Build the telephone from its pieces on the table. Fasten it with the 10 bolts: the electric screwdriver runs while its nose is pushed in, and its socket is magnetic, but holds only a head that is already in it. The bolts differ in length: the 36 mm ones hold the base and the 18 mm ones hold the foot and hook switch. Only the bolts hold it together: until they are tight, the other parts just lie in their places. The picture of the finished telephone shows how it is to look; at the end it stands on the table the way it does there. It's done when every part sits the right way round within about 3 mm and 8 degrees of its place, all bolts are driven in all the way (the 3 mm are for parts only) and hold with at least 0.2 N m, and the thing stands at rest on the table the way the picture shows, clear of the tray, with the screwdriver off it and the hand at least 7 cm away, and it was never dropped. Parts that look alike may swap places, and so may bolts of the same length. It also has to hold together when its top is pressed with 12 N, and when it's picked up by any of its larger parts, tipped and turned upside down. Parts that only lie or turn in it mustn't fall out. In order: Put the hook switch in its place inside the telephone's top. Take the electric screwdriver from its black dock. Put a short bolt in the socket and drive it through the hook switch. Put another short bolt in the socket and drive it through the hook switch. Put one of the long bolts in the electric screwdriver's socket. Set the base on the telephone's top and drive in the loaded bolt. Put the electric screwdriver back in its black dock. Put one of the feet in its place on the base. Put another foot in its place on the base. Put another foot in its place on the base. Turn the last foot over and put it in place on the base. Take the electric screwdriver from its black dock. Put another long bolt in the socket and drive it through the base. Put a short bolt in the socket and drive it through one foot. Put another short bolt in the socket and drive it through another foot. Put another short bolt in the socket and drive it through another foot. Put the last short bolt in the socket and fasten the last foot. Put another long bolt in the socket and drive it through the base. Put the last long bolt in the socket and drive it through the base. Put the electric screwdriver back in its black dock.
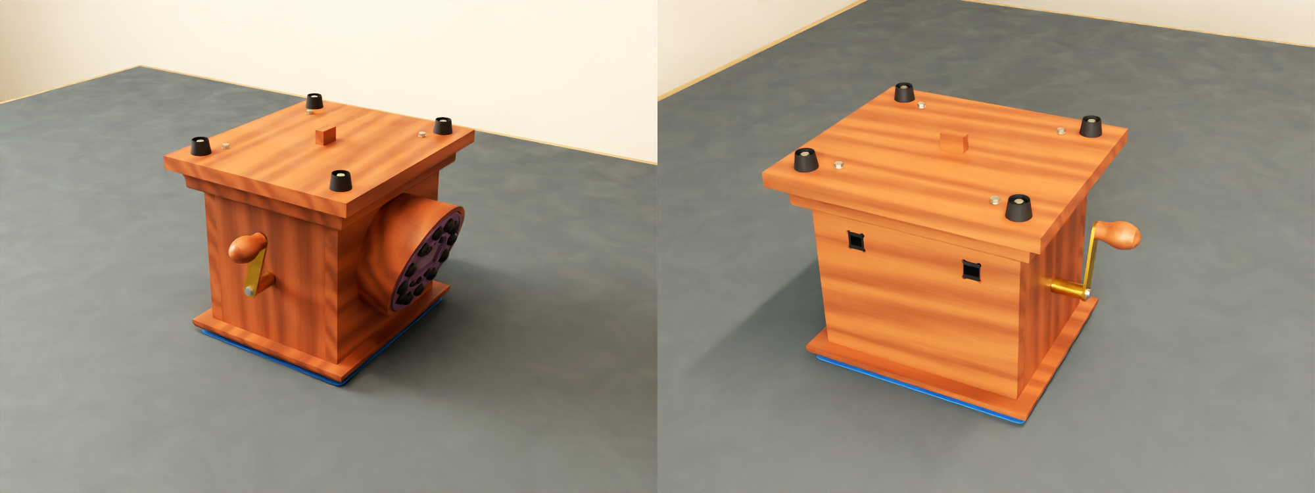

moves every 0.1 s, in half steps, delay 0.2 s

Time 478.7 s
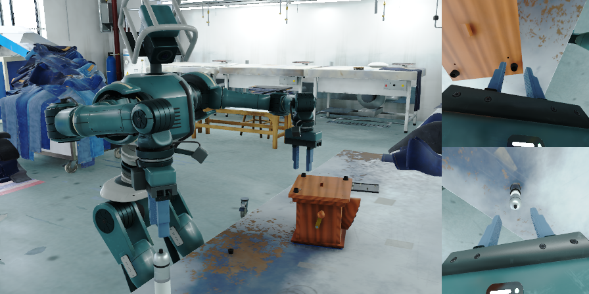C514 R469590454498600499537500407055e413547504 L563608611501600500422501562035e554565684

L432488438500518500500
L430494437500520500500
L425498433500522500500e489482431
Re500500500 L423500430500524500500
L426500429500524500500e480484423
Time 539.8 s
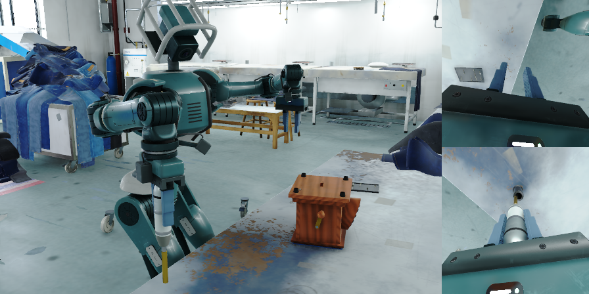C514 R471586458497600499550500413031e432548521 L563591675501600500413501550032e549557744

R537434565
R540450578
R542468585
R542480585e485496503
R542490585
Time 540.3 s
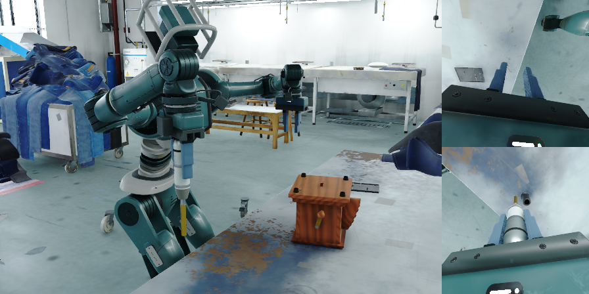C514 R481568475497600498550500413031e431545522 L563591675501600500413501550032e549557744

R546494590
R551496594
R555494595e512482502
R555492595
R550490591
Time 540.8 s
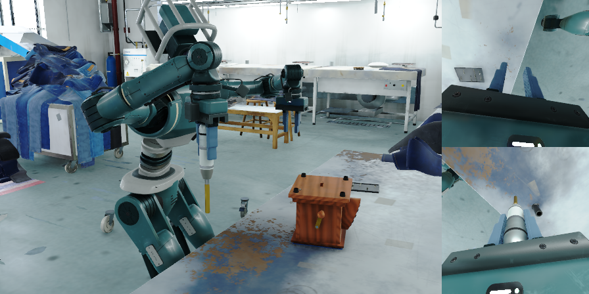C514 R493566497497600498550500413031e429544522 L563591675501600500413501550032e549556744

R550492588
R553494591
R555496595e536460506
R552494595
R545494584
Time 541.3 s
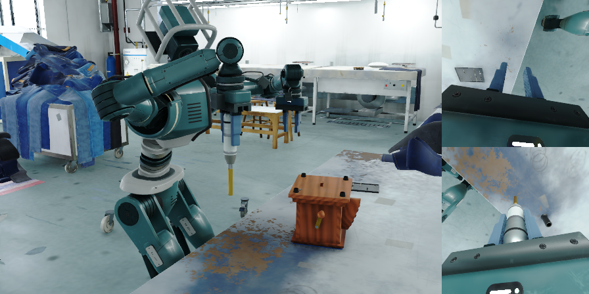C514 R506564521497600498550500414031e435538522 L563591675501600500413501550032e549557744

R538494568
R528496548
R519496533
R511498522
hold
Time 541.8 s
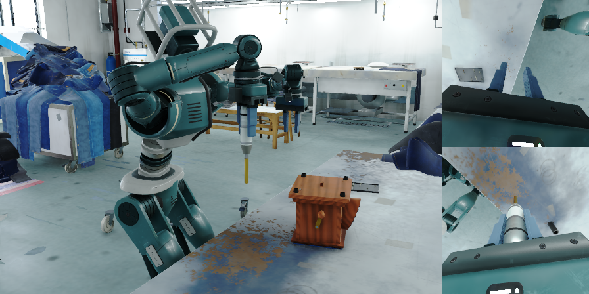C514 R516563539497600499550500414031e445529524 L563591675501600500413501550032e549557744

hold
hold
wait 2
B500501500
B501504499
B502510498
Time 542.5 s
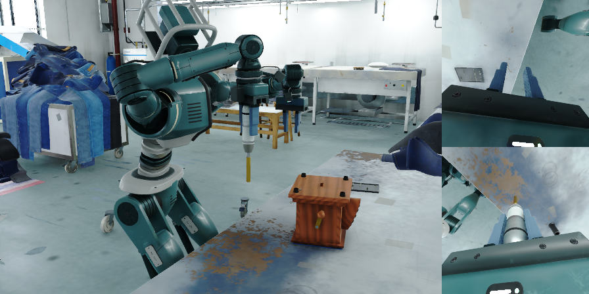C514 R517563541498600499550500414031e446528525 L563591675501600500413501550032e549557744

B503515497
B504520496
B505524495
B506529494
B507532494
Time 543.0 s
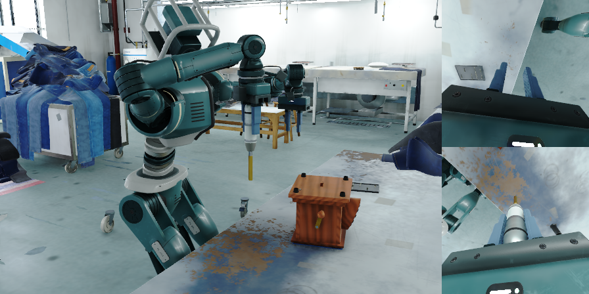C514 R519563545498600499550500413031e448528530 L566591679501600500414501551032e553557748

B508535493
R502498501 B508536492
B508537492
B508538492
B508538492
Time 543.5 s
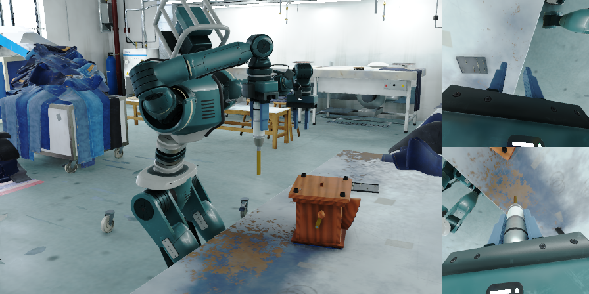C514 R525563558498600499547500412031e455528544 L576591691501600500415501553032e565557761

B508537492
B508536493
B507534494
B506530494
B506526494
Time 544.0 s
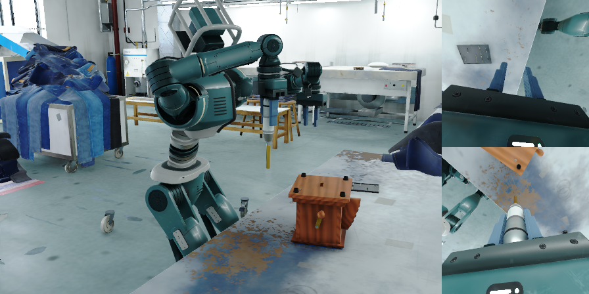C514 R533563573498600499545500411031e462528561 L587591704501600500417501555032e578557774

B505522495
B504519496
B503514497
B502508498
hold
